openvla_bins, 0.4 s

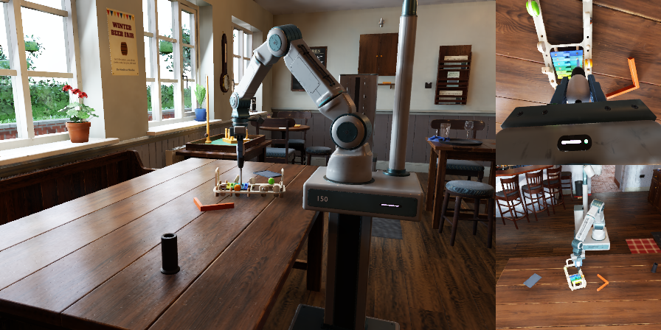R -31 -46 1595, 0 98 19, -4 19 -98, 34. Base. Camera 444, 0 -98 -19

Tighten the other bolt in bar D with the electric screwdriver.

132 132 131 128 128 128 0 128 128 128
